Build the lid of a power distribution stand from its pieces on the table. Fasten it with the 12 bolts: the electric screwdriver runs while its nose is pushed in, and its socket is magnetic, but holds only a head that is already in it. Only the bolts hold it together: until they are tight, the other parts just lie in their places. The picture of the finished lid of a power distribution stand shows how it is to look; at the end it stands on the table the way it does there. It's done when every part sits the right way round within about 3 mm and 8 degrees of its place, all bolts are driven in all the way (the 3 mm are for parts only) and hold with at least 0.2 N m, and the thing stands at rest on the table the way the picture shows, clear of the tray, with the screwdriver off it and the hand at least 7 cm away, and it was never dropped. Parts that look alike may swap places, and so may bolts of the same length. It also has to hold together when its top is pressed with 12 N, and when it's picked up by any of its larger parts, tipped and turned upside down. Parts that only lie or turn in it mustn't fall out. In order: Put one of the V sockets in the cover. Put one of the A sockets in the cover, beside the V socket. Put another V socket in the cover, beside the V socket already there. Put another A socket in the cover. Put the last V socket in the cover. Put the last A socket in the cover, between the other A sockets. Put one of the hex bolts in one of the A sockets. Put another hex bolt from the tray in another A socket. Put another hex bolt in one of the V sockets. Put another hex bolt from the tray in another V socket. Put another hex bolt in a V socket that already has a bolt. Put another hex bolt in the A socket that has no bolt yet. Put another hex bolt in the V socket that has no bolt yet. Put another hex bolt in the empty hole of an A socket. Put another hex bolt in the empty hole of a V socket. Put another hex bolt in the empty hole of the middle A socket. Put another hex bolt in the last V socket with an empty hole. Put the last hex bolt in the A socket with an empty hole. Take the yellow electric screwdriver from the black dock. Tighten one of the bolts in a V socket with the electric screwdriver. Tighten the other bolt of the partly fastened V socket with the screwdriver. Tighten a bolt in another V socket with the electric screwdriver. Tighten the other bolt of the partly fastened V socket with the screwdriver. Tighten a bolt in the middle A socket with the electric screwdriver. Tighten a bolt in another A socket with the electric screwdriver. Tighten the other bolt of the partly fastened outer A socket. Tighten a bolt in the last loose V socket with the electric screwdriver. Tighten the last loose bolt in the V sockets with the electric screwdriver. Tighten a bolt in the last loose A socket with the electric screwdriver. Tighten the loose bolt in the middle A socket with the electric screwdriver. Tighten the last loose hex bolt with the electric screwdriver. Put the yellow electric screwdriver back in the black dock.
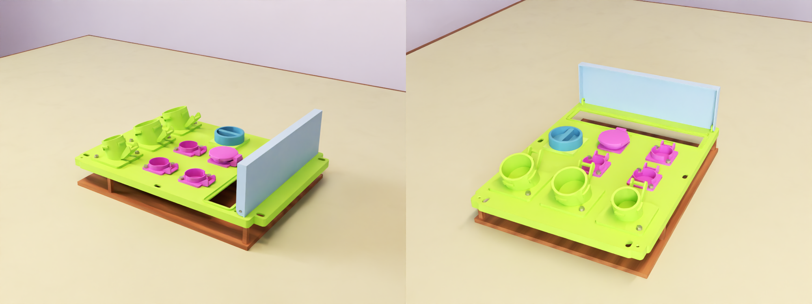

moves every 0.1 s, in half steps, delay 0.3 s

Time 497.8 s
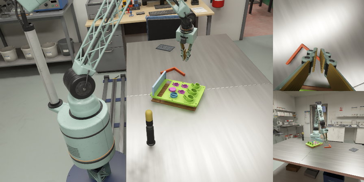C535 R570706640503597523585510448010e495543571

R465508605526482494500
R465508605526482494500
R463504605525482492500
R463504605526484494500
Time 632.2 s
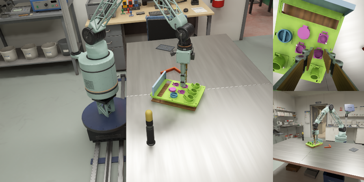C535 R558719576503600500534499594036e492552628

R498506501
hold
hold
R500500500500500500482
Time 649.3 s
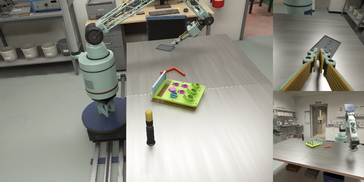C535 R565724739422562505512507599006e546597720

R529482405477526494500
R525482407475528495500
R523486406475528495500
R520488410475528495500
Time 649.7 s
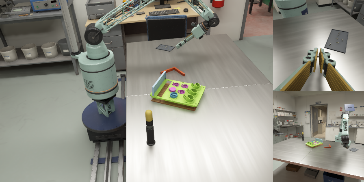C535 R571720718426567513534520592006e545592703

R518486411477528494500
R521486412475528495500
R521490412476528496500
R519492412476528496500
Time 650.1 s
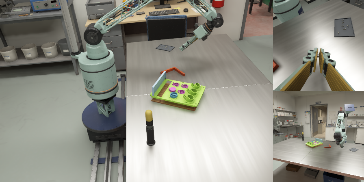C535 R576717699432571517554533578006e543588689

R516492412476528496500
R515492412478530495500
R515492412478530495500
R513490413476530496500
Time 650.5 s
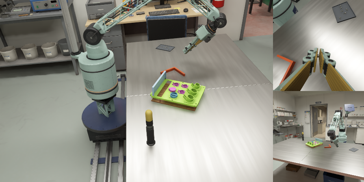C535 R580715681438576519569543558006e540585676

R513490413476530496500
R513492413476530496500
R515492412478530495500
R513492413478530495500
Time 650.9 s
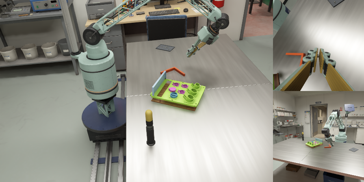C535 R583713663444580520581548533006e536583665

R510492412478530495500
R509494411479530497500
R511494410479532497500
R509496411479532497500
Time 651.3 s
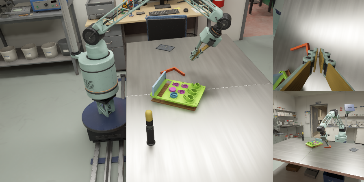C535 R586711645450584520586550506006e533581655

R505498411478532495500
R506500408479532495500
R507500405480532496500
R507500403480532496500
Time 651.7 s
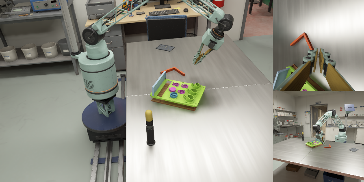C535 R588710627456588518585548478006e529581645

R506500403480532496500
R503500403480532496500
R502504401480532496500
R499506395481532494500
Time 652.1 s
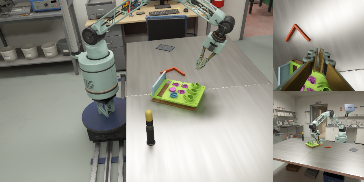C535 R590710607461591517578542453006e526582635

R495506391481532494500
R490508391484530495500
R486514395485530496500
R483520412487524497500
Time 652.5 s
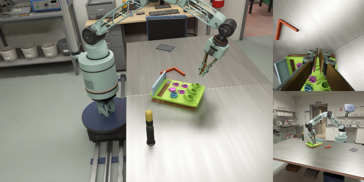C535 R590711586467593514564533431006e523585625

R479524435490518498500
R479526461493510499500
R479524484
R483516497
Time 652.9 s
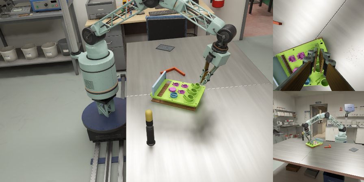C535 R588713565472595513548525416006e519590614

R487512500
R493508499498500501500
hold
hold
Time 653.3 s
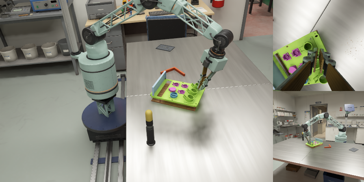C535 R584718560473596511544523413005e517590611

hold
hold
hold
hold
hold
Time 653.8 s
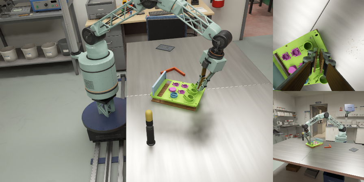C535 R583719560473596510544522413006e516589611

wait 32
R498502501
R496504500
R495506498
R494506496
R496506497
R500506500
R501506502
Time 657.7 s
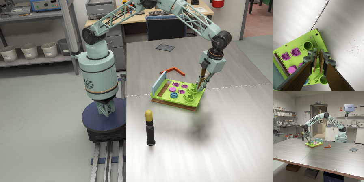C535 R582720560473596510544522413006e516589611

hold
R500502500
R500502500498500501500
R500504500496500500500
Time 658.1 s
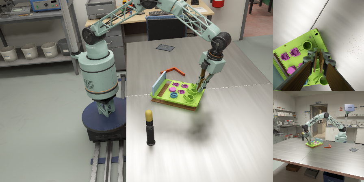C535 R582721560472596510544522413006e516590611

R500502500494500501500
R500502500492498502500
R500500500494498501500
R498500501489500496500
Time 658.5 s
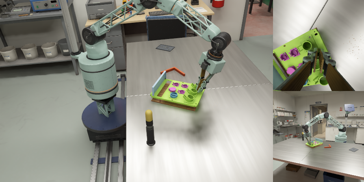C535 R582722559472596509544521413006e516589611

R496500502487500491500
R498500505483500488500
R496500506482500487500
R498500505489500492500
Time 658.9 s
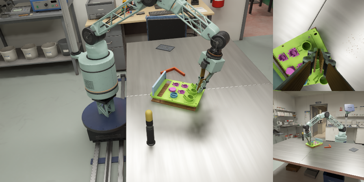C535 R581722560473596503544515412005e516587614

hold
hold
R500500500
hold
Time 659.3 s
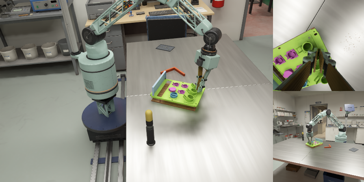C535 R581722560481598493545503411005e512576620

hold
hold
hold
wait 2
R500500500500500500514
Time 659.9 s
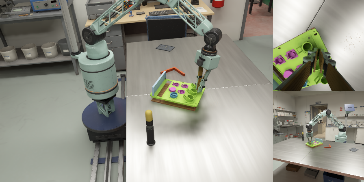C535 R581722560480598494545504411005e512577620

R500500500500500500504
hold
hold
hold
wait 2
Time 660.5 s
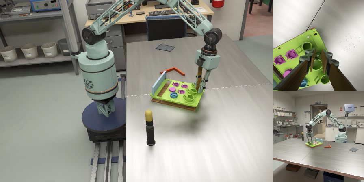C535 R581722560480598494545503411019e512577620

hold
hold
hold
hold
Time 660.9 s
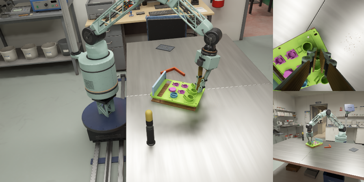C535 R581722560480598494545504411010e512577620

hold
hold
hold
hold
